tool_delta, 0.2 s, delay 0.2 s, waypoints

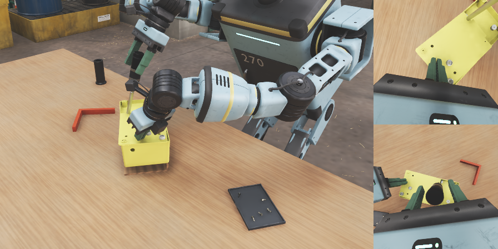R -151 387 996, -49 84 -23, -55 -10 83, 60. L -125 527 842, -39 83 39, 70 0 71, 2. Base. Camera 656, 0 51 86, 100 0 0

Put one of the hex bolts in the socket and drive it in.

R502499496488499531500 L501500498500500500504 B500500500
